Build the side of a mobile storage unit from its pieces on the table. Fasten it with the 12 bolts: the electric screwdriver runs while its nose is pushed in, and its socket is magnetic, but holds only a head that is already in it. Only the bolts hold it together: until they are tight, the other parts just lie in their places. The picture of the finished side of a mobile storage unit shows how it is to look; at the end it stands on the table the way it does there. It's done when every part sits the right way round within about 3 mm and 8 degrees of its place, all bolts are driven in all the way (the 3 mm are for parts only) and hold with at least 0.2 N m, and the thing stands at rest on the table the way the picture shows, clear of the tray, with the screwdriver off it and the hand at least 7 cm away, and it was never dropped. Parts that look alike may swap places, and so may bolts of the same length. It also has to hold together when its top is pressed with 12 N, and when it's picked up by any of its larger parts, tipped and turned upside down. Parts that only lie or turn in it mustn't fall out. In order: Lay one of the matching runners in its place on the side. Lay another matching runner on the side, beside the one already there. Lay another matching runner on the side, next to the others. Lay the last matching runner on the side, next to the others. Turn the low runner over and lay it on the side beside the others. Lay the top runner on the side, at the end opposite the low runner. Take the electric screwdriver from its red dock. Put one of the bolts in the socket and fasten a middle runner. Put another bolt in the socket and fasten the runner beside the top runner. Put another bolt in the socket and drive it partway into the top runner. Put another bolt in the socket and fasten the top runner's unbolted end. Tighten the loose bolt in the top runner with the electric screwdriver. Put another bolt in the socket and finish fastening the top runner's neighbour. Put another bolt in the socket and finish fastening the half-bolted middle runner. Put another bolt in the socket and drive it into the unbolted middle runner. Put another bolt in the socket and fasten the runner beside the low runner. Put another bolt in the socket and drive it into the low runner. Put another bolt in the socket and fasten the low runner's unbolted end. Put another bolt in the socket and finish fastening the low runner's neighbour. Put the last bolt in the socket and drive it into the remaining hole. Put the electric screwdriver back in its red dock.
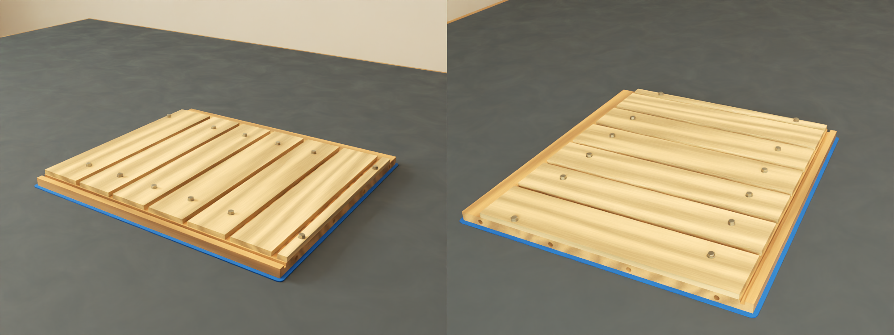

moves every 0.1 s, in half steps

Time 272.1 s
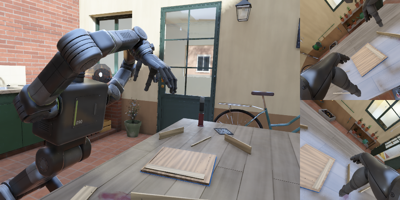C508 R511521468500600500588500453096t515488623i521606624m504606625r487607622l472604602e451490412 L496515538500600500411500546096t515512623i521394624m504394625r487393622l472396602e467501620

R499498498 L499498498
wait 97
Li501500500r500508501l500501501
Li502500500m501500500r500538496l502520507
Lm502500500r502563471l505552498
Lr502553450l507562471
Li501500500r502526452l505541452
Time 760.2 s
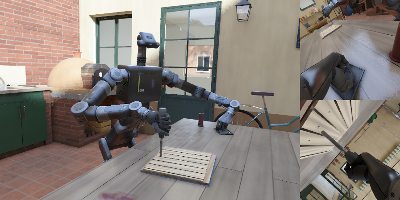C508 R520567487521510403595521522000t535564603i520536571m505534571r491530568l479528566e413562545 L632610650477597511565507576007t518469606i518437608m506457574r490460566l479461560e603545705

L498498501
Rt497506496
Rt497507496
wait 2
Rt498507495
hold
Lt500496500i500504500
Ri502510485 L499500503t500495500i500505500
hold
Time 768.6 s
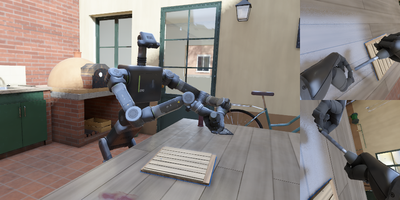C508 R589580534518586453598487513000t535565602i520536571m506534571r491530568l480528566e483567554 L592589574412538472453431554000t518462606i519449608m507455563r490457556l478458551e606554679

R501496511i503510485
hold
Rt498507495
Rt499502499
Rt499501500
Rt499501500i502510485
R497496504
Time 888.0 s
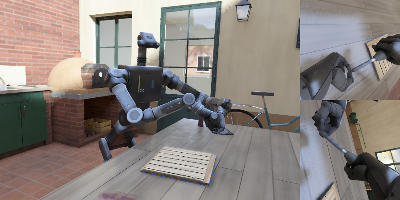C508 R591582537519587454598485511000t535563603i520536570m505535570r491530566l479529565e485569557 L593589575412538472453430553000t517461606i519449608m507455563r490457556l478458551e604557679

Rm501508488 L496492495499500498500
R500500509
R498500510
R498502510
R498502510
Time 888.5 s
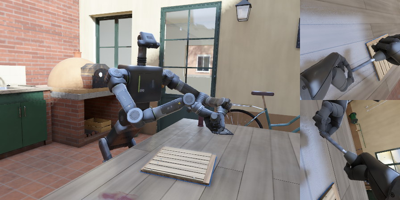C508 R591582537519587454598485511000t535563603i520536570m506535570r491530566l479529565e485570558 L593589575412538472452430553000t518461606i519449608m507455563r490457556l478458551e604556679

R499504512
hold
hold
R495496504
R495490498
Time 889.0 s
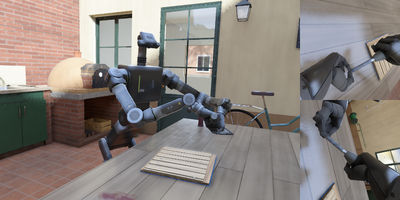C508 R591583538519587454598485511000t535563603i520536570m506535570r491530566l479529565e485570558 L593589575412538472452430553000t517461606i519449608m507455563r490457556l478458551e604556679

R493486495m500508488
R496484495
R496486497
hold
hold
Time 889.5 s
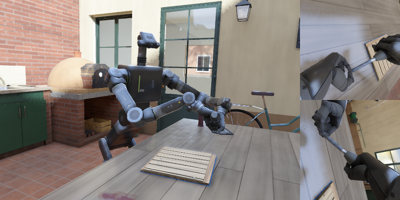C508 R590581536518586453598485511000t535563603i520536570m506535570r491530566l479529565e485569557 L593588574412538472452430554000t518461606i519449608m507455563r490457556l478458551e605556679

hold
Ri502509485
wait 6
Rm499508488
hold
Lt501492496i502508495
R497494499 Lt500498499i500502499
R496494497 Lt500501500i500499500
R495492494 Lt500502500i500498500
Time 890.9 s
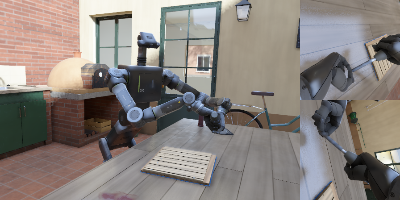C508 R590581536518586452598485511000t535563603i520536570m505535570r491530566l479529565e485569557 L593589574412538472452430554000t518461606i519449608m507455563r490457556l478458551e605556679

R493488490m500508488 Lt500502500i500498500
R493486486 Lt500503500i500497500
R491482478500500500500 L499500507t500506500i499492500m500501504r500501502l500501503
R483478461494500501500 L509508527502498495500t500504500m500501506r500502506
R475472443486502503500 L520514550504494489500t500501500m500500506l501502506
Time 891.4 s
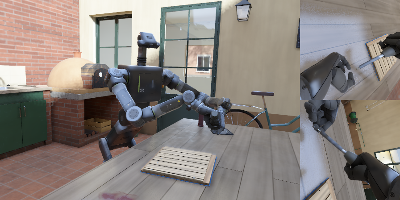C508 R588577530518585451598486511000t535563603i520536570m505535570r491530566l479529565e484567554 L594590576413540471451431553004t518467606i518441608m507456566r490459559l478459553e605556681

R468474429477502507500 L531512569507488479500m500500506
R462478421469504509500 L541510580512482470500m500500505r500500502l500500503
R455482417465504510500e467482465 L545508583513482467500m500500502r500500502l500500502
R454480414464504509500i501510485 L547510584513482467500m500500502r500500502l500500502
R453480412464504509500m501508488 L546510582513482467500r500500502
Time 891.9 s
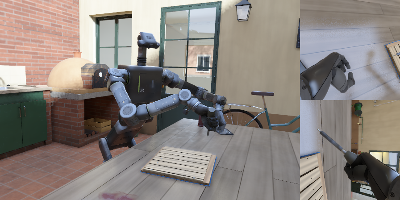C508 R578572508510570429599496511000t535563603i520536570m505535570r491530566l479529565e476562545 L605594596430562465429441538004t518466606i518439608m507456572r490459564l478460558e605545701

R454480414464506509500 L545510583514480464500r500500502
R454482415465506510500 L543508584514480464500
R455482417465504510500 L542504586515482466500m500500501
R453486416464504509500 L539504585513482467500
R453488416464504509500m500508488 L538506584513482467500
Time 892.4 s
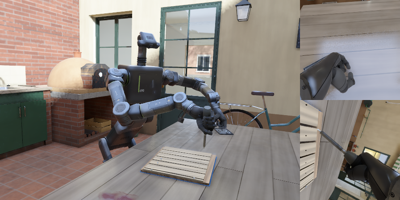C508 R568567487503546411600507507000t535563603i520536570m506535570r491530566l479529565e467560539 L618597616457583464410461520004t518466606i518439608m507456574r490460566l479460559e602528716

R454488414467504509500 L537510580515482466500
R456486415467504509500 L538512577515480466500
R457488421464504509500 L538512579514480464500
R463494438468504507500 L540510583512482465500
R473508462482502504500 L540510583513482467500
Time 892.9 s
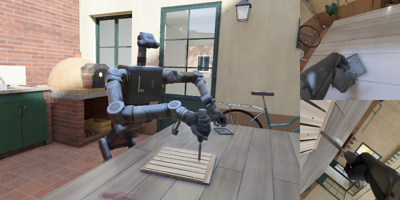C508 R556564463496513401598517498000t535563603i520536570m506535570r491530566l479529565e461559537 L631601640493595471400493499004t518466606i518439608m507456574r490460566l479460559e600515722

R486518480 L538508573512482470500
R494516492 L521504543508488480500
R497504499m499508488
L498498501
R496496502
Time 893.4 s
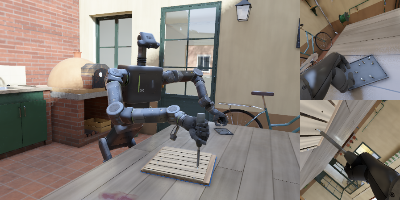C508 R554567461496510401598518497000t535563603i520536570m505535570r491530566l479529565e461560538 L637603650509597477401507490004t518466606i518439608m507456574r490460566l479460559e599513723

hold
hold
hold
Rm500508488
hold
hold
Rr499512484
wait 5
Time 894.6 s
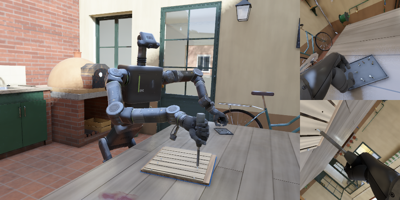C508 R554567461496510401598518497000t535563603i520536570m505535570r491530566l479529565e461560538 L637603650509597477401507490004t518466606i518439608m507456574r490460566l479460559e599513723

hold
R496498497l499512483
R497502495
R497502495m501508488
R498502496
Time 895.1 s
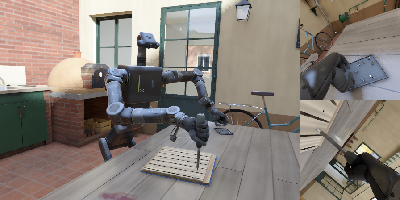C508 R554568460496510401598518497000t535563603i520536570m506535570r491530566l479529565e461560538 L637603650509597477401507490004t518466606i518439608m507456574r490460566l479460559e599513723

R496504497i502510485l498512483
R497506499
R498504501m500508488
R498496501
hold
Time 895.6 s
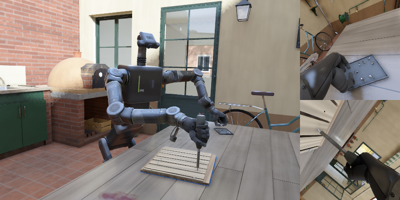C508 R554569459496510401598518498000t535563603i520536570m506535570r491530566l479529565e461560538 L637603650509597477401507490004t518466606i518439608m507456574r490460566l479460559e599513723

hold
hold
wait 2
Rm499508488
R497498499r498512484
R496500497
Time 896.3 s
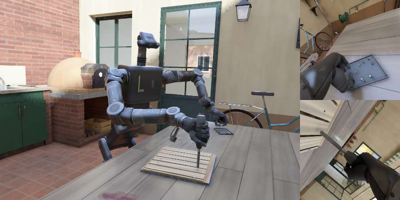C508 R554569459496510401598518497000t535563603i520536570m505535570r491530566l479529565e461560538 L637603650509597477401507490004t518466606i518439608m507456574r490460566l479460559e599513723

R496502495
R498502496m500508488
R500502500
R501500502
R497500504r499512484
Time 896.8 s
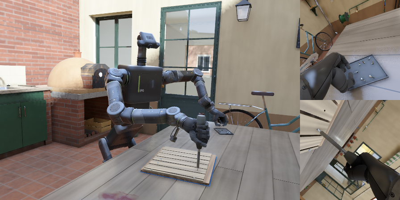C508 R554569459496511401598518498000t535563603i520536570m505535570r491530566l479529565e462560538 L637603650509597477401507490004t518466606i518439608m507456574r490460566l479460559e599513723

R495500504
R493500499
R496500495
R498500496
R504496498
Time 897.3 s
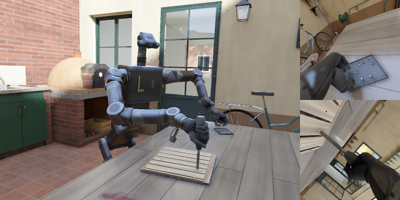C508 R554570459495511401598518497000t535563603i520536570m505535570r491530566l479529565e461560538 L637603650509597477401507490004t518466606i518439608m507456574r490460566l479460559e599513723

R500492500
R497494504
hold
hold
hold
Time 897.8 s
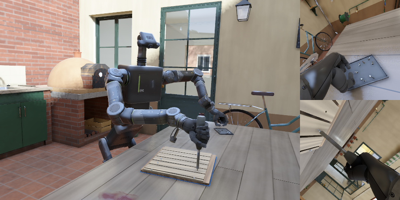C508 R554569459496510401598518498000t535563603i520536570m505535570r491530566l479529565e461560538 L637603650509597477401507490004t518466606i518439608m507456574r490460566l479460559e599513723

Ri501510486
hold
R497500499
R497504499m501508488
R497508499
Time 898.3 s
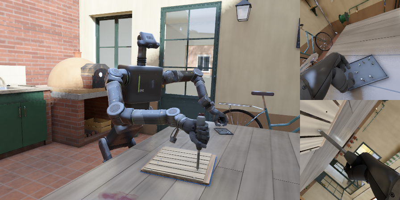C508 R554570459496510401598518498000t535563603i520536570m505535570r491530566l479529565e461560538 L637603650509597477401507490004t518466606i518439608m507456574r490460566l479460559e599513723

R497508499
R497512499t499503498m500508488
R496512497
Rt498504498
R496508497
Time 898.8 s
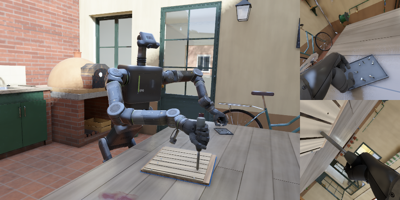C508 R554571459496511401598518498000t535564602i520536570m506535570r491530566l479529565e462560538 L637603650509597477401507490004t518466606i518439608m507456574r490460566l479460559e599513723

R496510497t498504498
hold
Rt498505497
Rt498504498
R497508499t499502499
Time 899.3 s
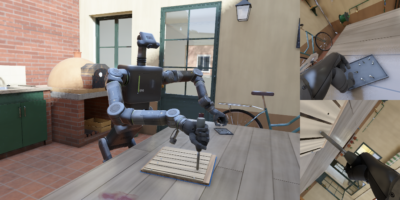C508 R554572459496511401598518498000t535564602i520536570m506535570r491530566l479529565e462560538 L637603650509597477401507490004t518466606i518439608m507456574r490460566l479460559e599513723

R497510499
hold
Rm500508488
Ri502509485
Rt499503498
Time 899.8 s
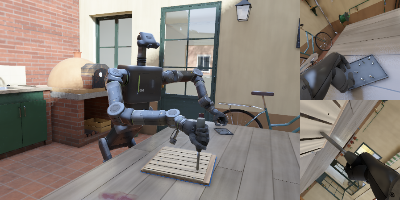C508 R554572459496511401598518498000t535564603i520536570m506535570r491530566l479529565e462561538 L637603650509597477401507490004t518466606i518439608m507456574r490460566l479460559e599513723

R497510499
Rt499502499
hold
R497510499
Rr499512484
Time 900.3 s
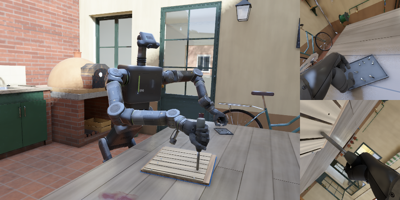C508 R554572459496511401598518498000t535563603i520536570m506535570r491530566l479529565e462561538 L637603650509597477401507490004t518466606i518439608m507456574r490460566l479460559e599513723

hold
R497510499
hold
R496512497
hold
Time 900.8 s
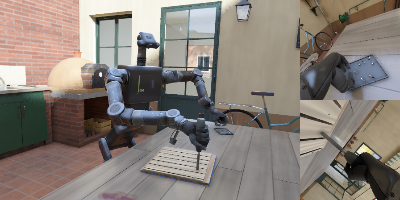C508 R554572459496511401598518498000t535563603i520536570m506535570r491530566l479529565e462561539 L637603650509597477401507490004t518466606i518439608m507456574r490460566l479460559e599513723

R497510499
Ri502510486
R497510499
hold
hold
